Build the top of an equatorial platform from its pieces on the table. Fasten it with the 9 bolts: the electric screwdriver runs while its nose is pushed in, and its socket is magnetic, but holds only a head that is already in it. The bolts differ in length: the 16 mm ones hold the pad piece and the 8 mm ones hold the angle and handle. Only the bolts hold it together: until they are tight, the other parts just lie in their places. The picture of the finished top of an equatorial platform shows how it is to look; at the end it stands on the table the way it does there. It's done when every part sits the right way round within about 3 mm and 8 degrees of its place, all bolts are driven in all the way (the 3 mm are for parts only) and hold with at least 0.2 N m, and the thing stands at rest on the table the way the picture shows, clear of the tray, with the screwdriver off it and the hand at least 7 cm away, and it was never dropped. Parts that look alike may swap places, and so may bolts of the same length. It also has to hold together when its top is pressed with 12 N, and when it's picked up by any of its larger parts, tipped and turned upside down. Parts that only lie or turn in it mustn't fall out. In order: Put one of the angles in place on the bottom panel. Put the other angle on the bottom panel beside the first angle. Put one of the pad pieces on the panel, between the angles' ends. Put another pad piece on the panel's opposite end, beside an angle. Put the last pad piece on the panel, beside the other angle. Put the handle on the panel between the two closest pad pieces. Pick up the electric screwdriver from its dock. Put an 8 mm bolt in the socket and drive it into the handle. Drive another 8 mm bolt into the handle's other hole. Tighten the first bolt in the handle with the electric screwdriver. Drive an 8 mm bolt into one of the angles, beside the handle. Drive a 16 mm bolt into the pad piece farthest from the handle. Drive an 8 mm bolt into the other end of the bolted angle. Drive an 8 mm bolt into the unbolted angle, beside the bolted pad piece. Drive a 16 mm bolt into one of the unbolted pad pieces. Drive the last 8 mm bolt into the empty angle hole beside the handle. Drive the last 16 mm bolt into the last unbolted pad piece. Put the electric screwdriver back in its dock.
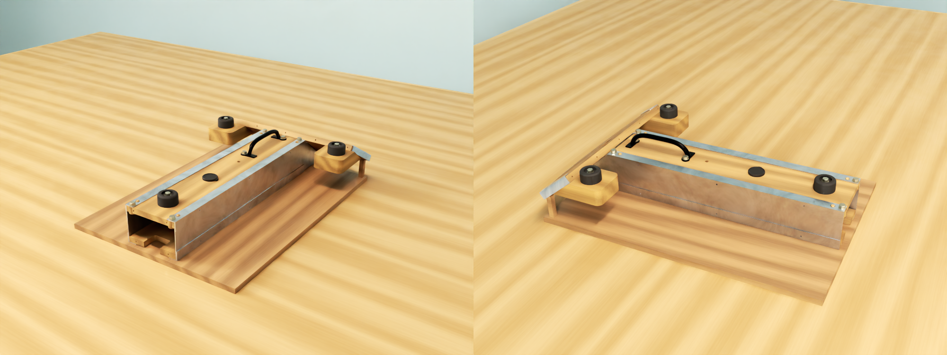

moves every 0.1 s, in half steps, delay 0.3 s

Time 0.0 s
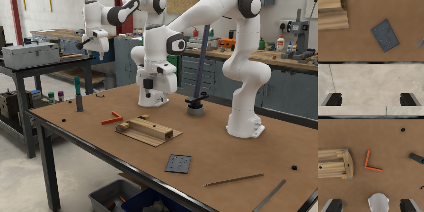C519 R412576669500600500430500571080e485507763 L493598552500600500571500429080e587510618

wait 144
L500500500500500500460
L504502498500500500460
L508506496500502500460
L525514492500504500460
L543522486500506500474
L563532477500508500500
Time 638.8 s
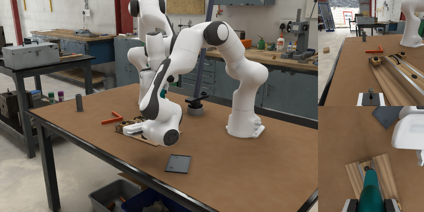C519 R499611613514598485416504445034e482513727 L472639586451515586587500550002e548540599

R483506517495500493500
R488504514498500496500
R494500508
R495494506
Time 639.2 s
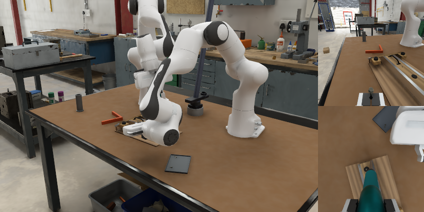C519 R494612618525593474417507445034e480510734 L471639587451515586587500550002e548540599

R493486505
R495482503
R497482500
R498478499498500499500
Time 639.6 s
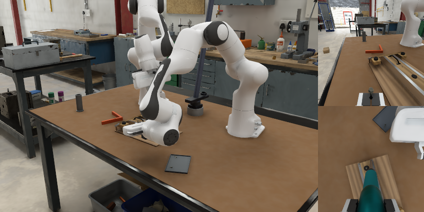C519 R493612620525594475417507445034e480510735 L471639587451515586587500549002e548540599

R500464500
R498446499
R498430496
R494424492502502501500
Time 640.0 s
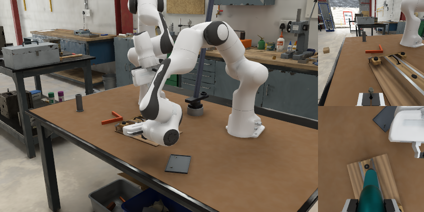C519 R492607620525594475417507445034e480509738 L472639587451515586587500550002e548540599

R486430483505502504500
R472444469508502506500
R456460450511502512500
R443474437514504514500
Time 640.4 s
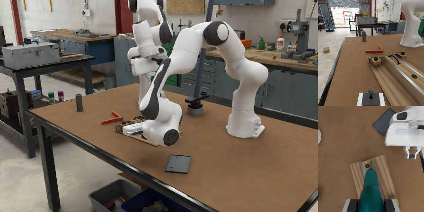C519 R491594619524594476416507446034e480508743 L472639586451515586587500550002e548540599

R435484428517504517500
R434486427517504517500
R437486432516504516500
R448488444511504512500
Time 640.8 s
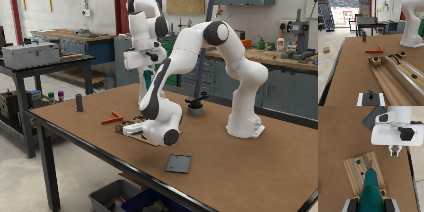C519 R481586608515598485415505448034e478510735 L472639587451515586587500550002e548540599

R465490461508502509500
R481494476e504518470
R493496489500500503500
hold
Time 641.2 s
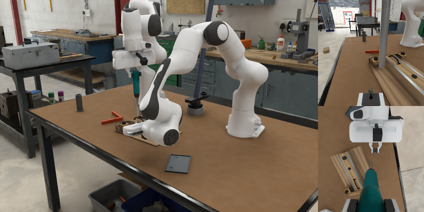C519 R468584594504600496413501450034e475519716 L472639586451515586587500550002e548540599

hold
R501498498
hold
hold
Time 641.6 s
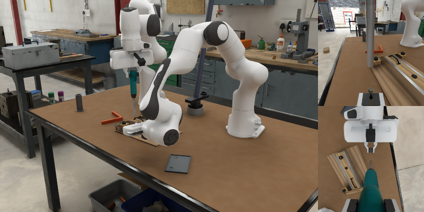C519 R467584593502600496413500450034e476520714 L472639586451515586587500550002e548540599

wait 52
L499500502500500500509
L495498506
L490496515
L484492526500498500500
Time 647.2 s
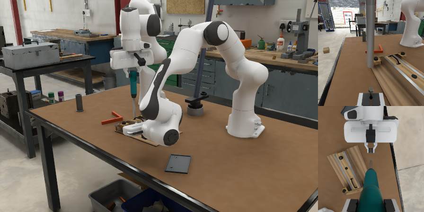C519 R467584593502600496413500450034e476520714 L472639587451515586587500550002e548540599

L481492529
L484492526500498500500
L490492518500498500500
L495492509
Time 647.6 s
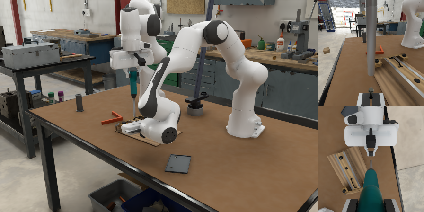C519 R467583593502600496413500450034e476520714 L468637591450515586586500550003e548538601

L499496504500500500509
hold
L500500500
hold
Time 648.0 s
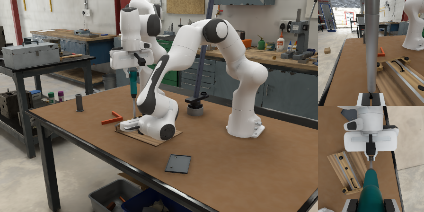C519 R467584593502600496413500450034e476520714 L467636594450515585586500551003e549537602

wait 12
L500498500500498500500
L502498501503494500500
L502498501503494500500
L500498500
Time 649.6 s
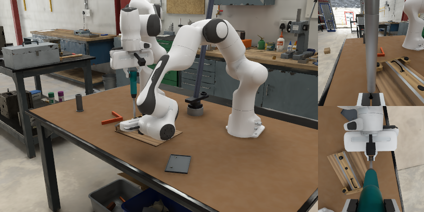C519 R467584593502600496413500450034e476520714 L467636594450515585586500551003e549537602

L500496500
L500494500
L500494500
L500494500
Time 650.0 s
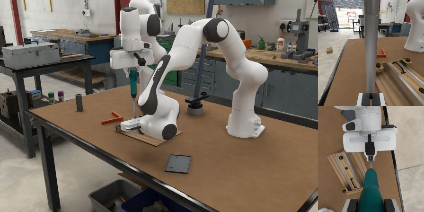C519 R467583593502600496413500450034e476520714 L467636594447514584584499554003e549536603

hold
L498496499
L498496499505500504500
L498496499511502509500
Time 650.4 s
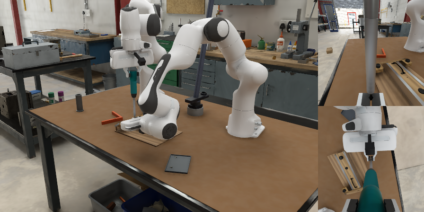C519 R467583593503600496413501450034e476520714 L467635594447514584584499554003e550535603

L500498500515504510500
L499498502517504511500
L499498502514504509500
L500498500508502506500
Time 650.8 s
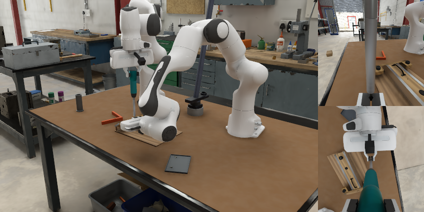C519 R467583592502600496413500451034e476520714 L467635594448507585585500552003e549538600

L501498498
hold
hold
hold
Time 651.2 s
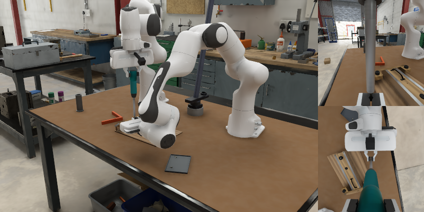C519 R467583592502600496413500450034e476520714 L467635594449499586586501551003e547541598

hold
hold
hold
hold
L500498500500500500490
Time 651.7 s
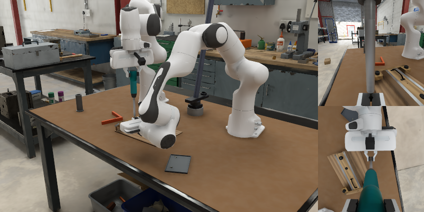C519 R467583592503600496413500450034e476520714 L467635594449499586586501551003e547541598

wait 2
L500496500
L499492502
L499490502
L500488500
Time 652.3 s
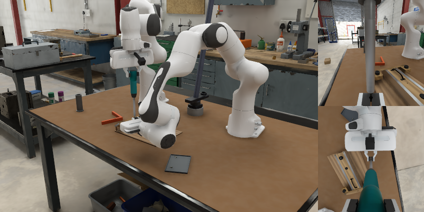C519 R467583592503600496413500450034e476520714 L467635594449499586586500551002e547541598

hold
hold
hold
hold
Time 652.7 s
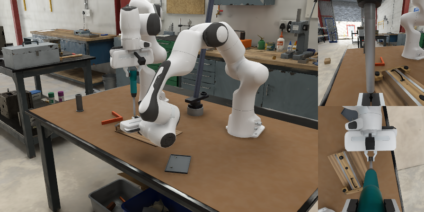C519 R468582593503600496413501450034e476520714 L467634594449499586586500551002e548540598

L499500502
L499506502
hold
hold
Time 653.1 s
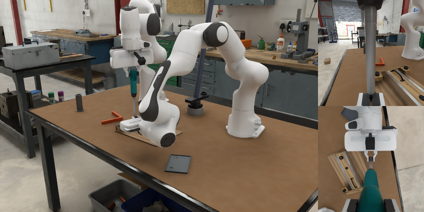C519 R467583592503600496413500450034e476520714 L467634594449499586586500551002e548540598

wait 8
L500500500500500500515
L500502500500500500507
hold
L503502497
L506502489
